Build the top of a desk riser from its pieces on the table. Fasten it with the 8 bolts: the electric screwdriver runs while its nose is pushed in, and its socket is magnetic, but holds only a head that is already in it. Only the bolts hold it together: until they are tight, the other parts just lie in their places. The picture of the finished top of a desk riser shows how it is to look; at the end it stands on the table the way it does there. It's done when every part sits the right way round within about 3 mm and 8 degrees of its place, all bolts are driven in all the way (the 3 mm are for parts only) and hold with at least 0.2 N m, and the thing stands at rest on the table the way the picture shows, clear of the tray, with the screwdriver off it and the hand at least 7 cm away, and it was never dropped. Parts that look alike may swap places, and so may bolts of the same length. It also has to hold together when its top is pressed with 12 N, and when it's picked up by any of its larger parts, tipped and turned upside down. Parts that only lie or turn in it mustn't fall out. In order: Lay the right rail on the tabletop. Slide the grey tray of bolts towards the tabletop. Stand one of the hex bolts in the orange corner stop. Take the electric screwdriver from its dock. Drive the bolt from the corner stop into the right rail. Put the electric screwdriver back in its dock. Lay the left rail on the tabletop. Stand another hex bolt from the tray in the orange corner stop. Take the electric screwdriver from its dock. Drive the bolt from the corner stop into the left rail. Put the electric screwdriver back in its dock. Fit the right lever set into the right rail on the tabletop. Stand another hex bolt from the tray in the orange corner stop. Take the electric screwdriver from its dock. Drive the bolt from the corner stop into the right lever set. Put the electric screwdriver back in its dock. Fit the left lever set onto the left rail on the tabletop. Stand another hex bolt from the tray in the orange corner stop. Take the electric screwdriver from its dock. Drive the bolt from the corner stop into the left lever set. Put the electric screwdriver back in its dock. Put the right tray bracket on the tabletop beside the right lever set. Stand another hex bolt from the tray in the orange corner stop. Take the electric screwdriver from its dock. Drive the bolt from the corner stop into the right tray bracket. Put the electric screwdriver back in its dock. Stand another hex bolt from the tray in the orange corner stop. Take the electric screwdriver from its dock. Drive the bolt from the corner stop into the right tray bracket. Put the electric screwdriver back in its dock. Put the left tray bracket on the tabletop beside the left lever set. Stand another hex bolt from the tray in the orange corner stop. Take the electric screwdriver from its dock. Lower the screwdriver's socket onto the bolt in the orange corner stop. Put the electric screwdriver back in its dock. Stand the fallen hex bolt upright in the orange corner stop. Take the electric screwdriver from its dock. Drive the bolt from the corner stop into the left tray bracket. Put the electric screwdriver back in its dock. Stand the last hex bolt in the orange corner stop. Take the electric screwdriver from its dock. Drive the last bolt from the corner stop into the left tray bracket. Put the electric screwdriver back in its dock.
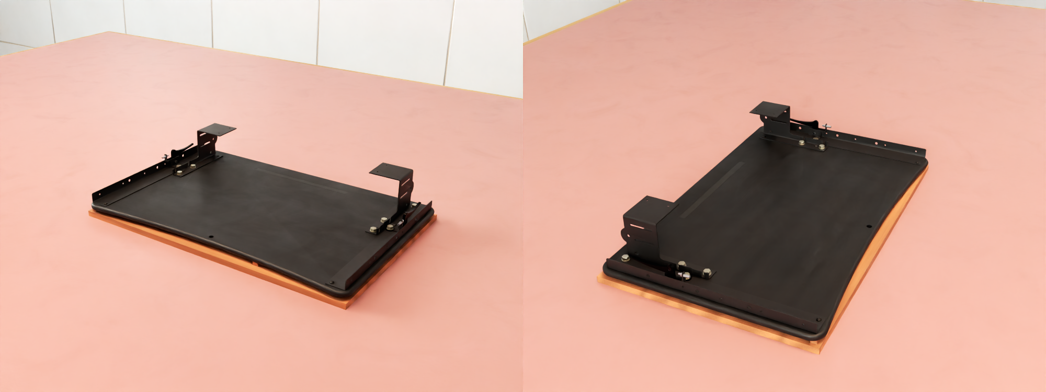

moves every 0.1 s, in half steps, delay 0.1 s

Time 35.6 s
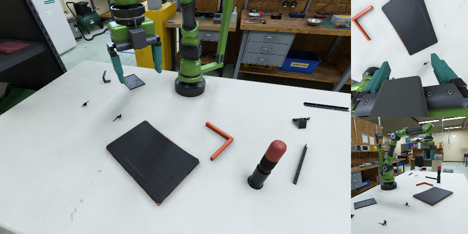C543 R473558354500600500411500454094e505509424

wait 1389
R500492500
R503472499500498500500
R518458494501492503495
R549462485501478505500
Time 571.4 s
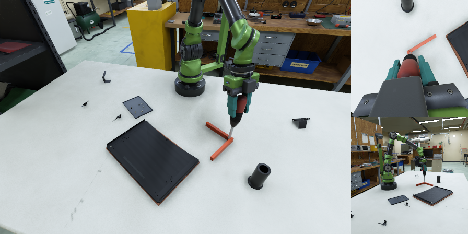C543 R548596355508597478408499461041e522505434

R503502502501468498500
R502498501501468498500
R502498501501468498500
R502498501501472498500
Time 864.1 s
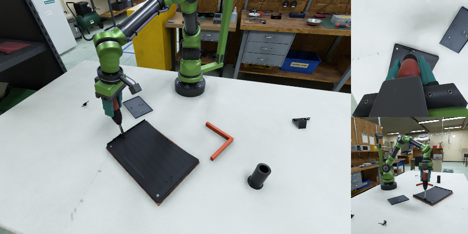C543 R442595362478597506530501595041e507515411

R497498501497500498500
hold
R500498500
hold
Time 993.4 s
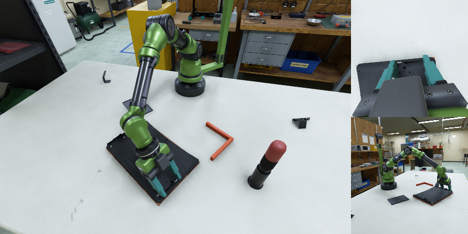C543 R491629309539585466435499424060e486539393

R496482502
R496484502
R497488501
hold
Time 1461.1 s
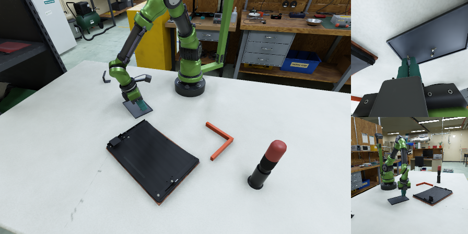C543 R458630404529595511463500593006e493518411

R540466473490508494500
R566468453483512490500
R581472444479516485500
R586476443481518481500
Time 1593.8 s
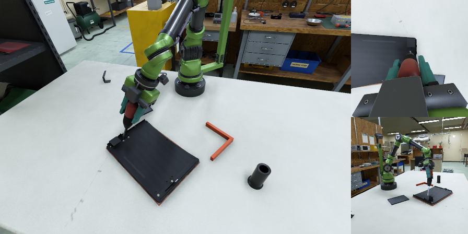C543 R458593351450586492423460550041e521511417

R559466475500484493500
R577466470501478491500
R585468468499476490500
R588470467499474490500
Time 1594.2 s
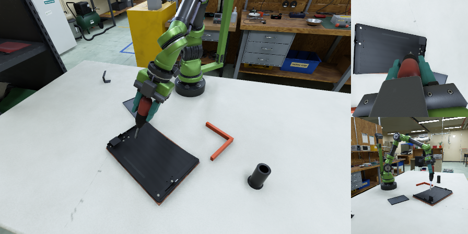C543 R472586345457589486415465539041e522509422

R589472465500474488500
R591474466502474489500
R589476465502474489500
R590478463500472488500
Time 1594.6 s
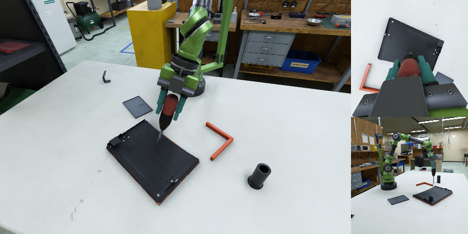C543 R492581338468592479406472521041e523508425

R588480462502472489500
R588482462502474489500
R590482463502474489500
R590482463502472489500
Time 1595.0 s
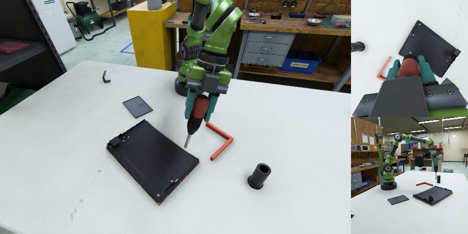C543 R512577330481595475402480501041e525510422

R590484463502472489500
R590488463502474489500
R592494465503474490500
R593496466503472490500
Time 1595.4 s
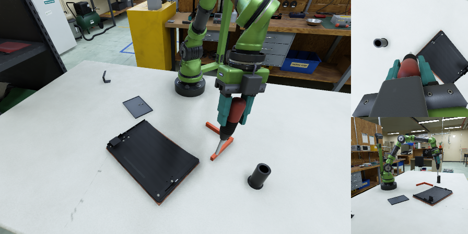C543 R532574321494596474403489480041e529513415

R592498467503472490500
R587498469503476490500
R576500471503478490500
R560502478502482492500
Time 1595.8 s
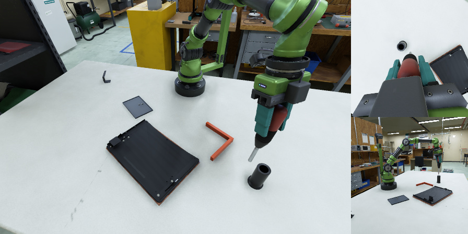C543 R552574314505597478408496461041e533521405

R539508486500488496500
R523512493499494497500
R511508497
hold
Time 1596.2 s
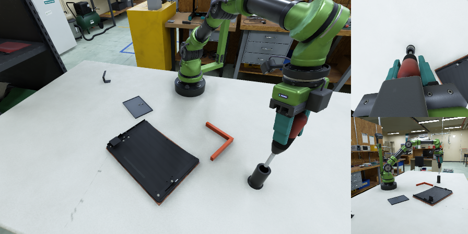C543 R560576312511597479411500454041e535526399

hold
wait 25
R499506502
R499522502
R499538502
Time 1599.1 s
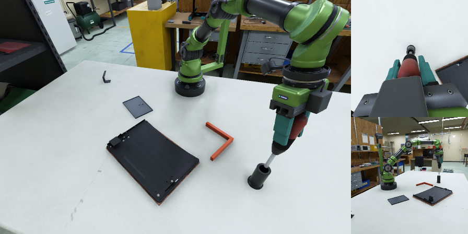C543 R560577312510597479411500454041e536526399

R500550500
R500554500
R499556502
R499548502
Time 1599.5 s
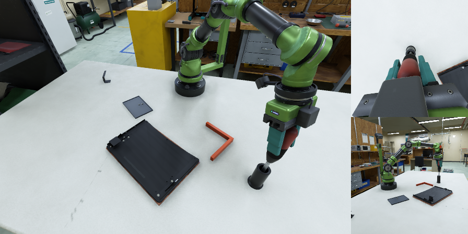C543 R560588312510597479411500454041e536526399

R500536500
R500524500
R500518500
R500516500
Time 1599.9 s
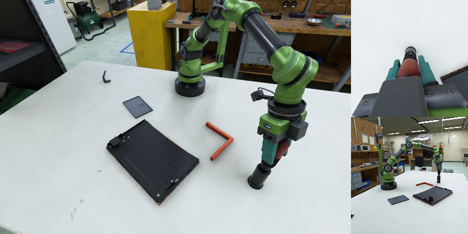C543 R560597312510597479411500454041e536527399

R499516502
R500510500
R500502500
hold
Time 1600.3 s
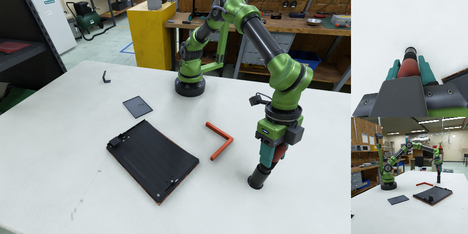C543 R560600312511597479411500454041e536528398

hold
hold
hold
R498502499500500500517
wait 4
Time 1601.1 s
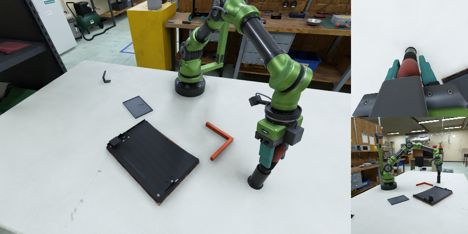C543 R560600312511597479411500454050e536528398

hold
R502496501
R502480501
R500460500
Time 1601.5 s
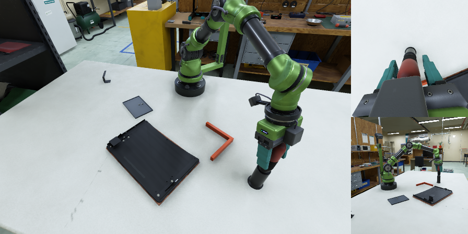C543 R560600312511597479411500454058e536528398

R500446500
R500438500
R500442500
R500452500
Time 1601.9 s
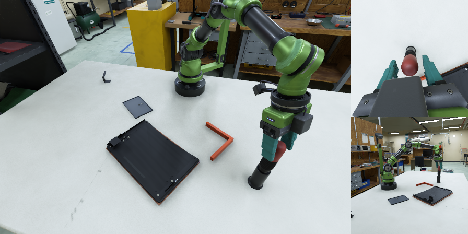C543 R560589312511597479411500454058e536526399

R500464500
R500476500
R500488500
hold
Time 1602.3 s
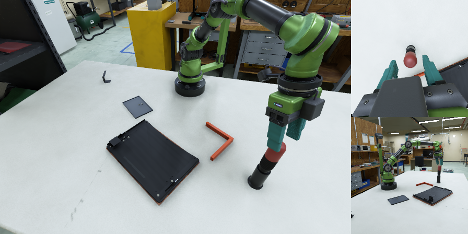C543 R560581312511597479411500454058e535526400

hold
hold
Re492500498
hold
hold
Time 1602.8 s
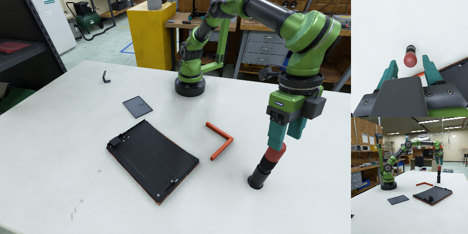C543 R560580312511597479411500454058e535526399

hold
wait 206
R499486502
R496466502
R479462520
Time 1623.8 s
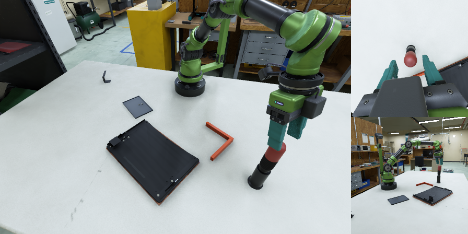C543 R560579312511597479411500454058e534526400

R455474547502502501500
R439488566504504500500
R432498573504504500500
R431500575504504500500
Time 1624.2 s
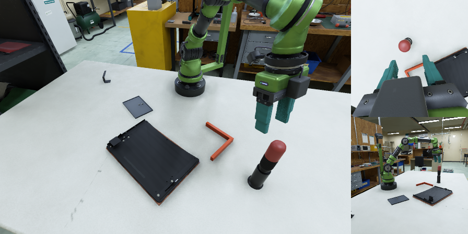C543 R551573321510597480411500455058e530517409

R434498574504504500500
R433496576503504502500
R433496579503504502500
R433498579503504502500
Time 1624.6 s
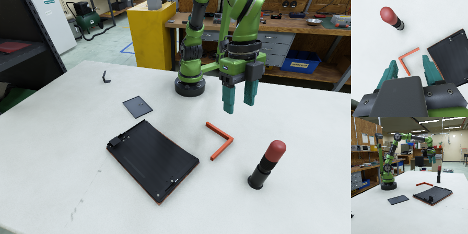C543 R536573338509598482409501458058e522508425

R433500579504504500500
R433500579504504500500
R434500577506504501500
R436502574505504503500
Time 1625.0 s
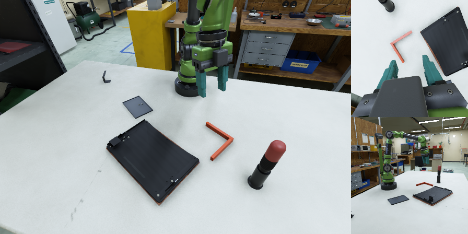C543 R522573355509598483408501461058e517504442

R436502574503504502500
R437502576504504500500
R439504578504504500500
R439506578503504502500
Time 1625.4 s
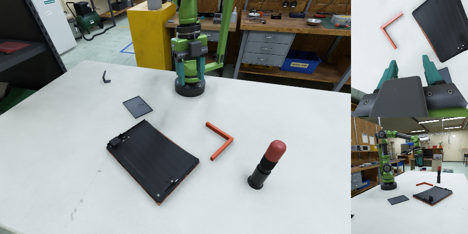C543 R508573372508599485407502463058e513503456

R440508580503504502500
R438508582504504500500
R437506584506504501503
R438506586505504503500
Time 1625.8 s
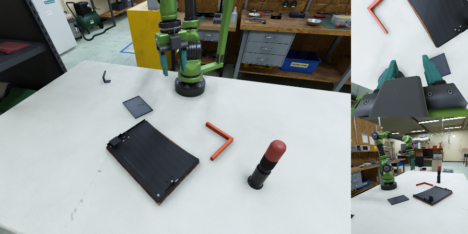C543 R494575390507599487406502466058e512506471

R439508585503504502500
R440508583503504502500
R442508584503504502497
R440508583504504500500
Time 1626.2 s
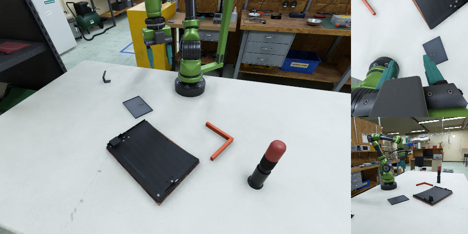C543 R481577408506599489405502469061e514510483

R441508581504504500494
R441510581505504503500
R438514582505504503500
R434516582503506502500
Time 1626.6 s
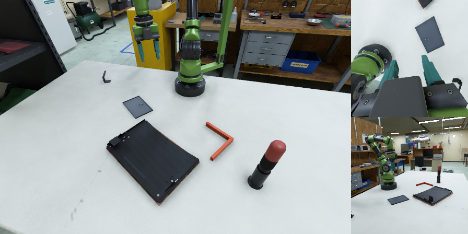C543 R469579426505599491404502471055e517513490

R432516578503506502500
R428516576505504503500
R428518573505504503503
R423520568503504502500
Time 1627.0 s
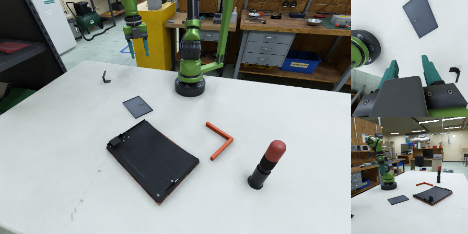C543 R454583443504600492403502475055e516513490

R418520562505504503496
R415524551505504503500e439500489
R413528543505504503500
R413534539505506503500
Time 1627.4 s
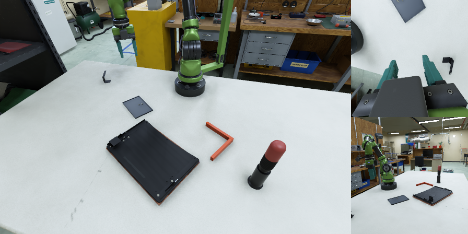C543 R437588457503600495403502478057e506512487

R414540537
R414544537502504504500
R415546535504506505500
R415548535
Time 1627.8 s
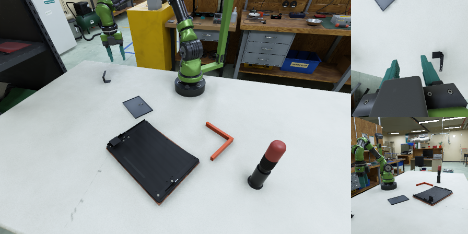C543 R419598465503600496402502480051e489519491

R414548537502504504500
R417550536505504503500
R421550534505504503500
R431546528502504504500
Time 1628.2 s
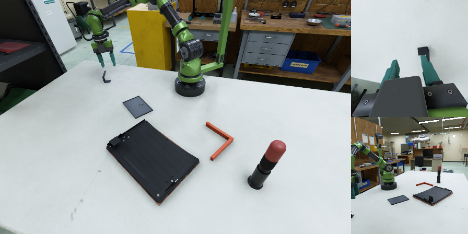C543 R402609472502600499401502483051e473531493

R443540524502504504500
R461534518
R479530511
R491520506
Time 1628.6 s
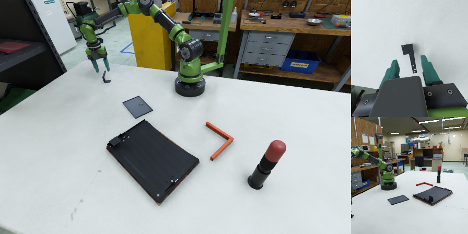C543 R390619477501600500401501485051e463541493

hold
hold
hold
hold
hold
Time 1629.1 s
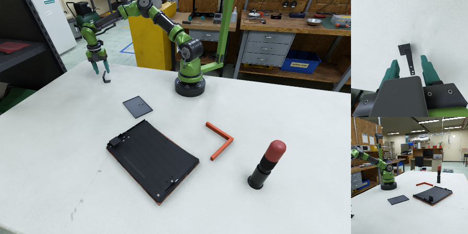C543 R389621478500600500401500486051e462543493

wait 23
R500504500500500500481
R501510498
R501516498500500500471
R499518497
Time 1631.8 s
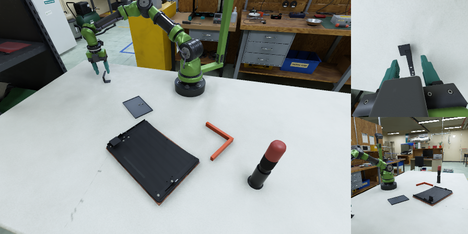C543 R389622478500600500401500486045e462543493

R498518499501500503488
R500518500
R500514500500502500500
R500508500
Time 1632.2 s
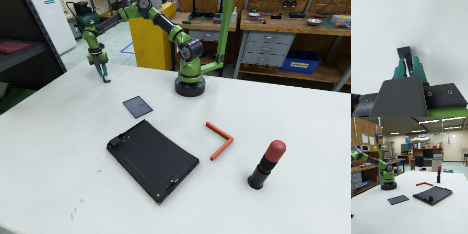C543 R389626478499600500401499486019e462545494

hold
R494500499
R489498498
R488500500
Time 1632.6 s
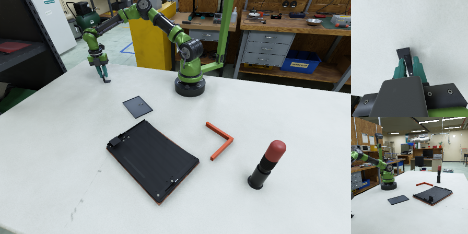C543 R389627478500600500401500486019e461546494

R488500500
R488500497
R489502498
R489504498
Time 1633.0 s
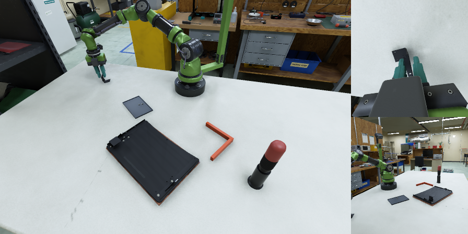C543 R386627477500600500401500486019e459547492

R489504498
R489504498
R489504498
R489504498
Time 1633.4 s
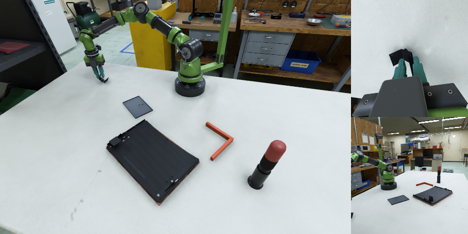C543 R384628477500600500401500486019e457549491

R491504499
R497506501
R500508500
R502510501
